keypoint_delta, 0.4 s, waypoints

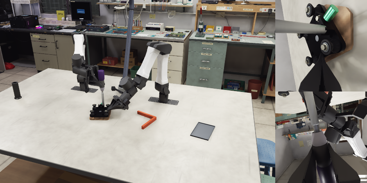R -217 598 1411, 89 15 -42, 42 2 91, 31. L -178 736 1365, -68 60 -43, 50 80 32, 0. Camera 777, 0 41 91, 100 1 0

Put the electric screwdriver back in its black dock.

R500495502504498509496498491 L499501501501500498501500497
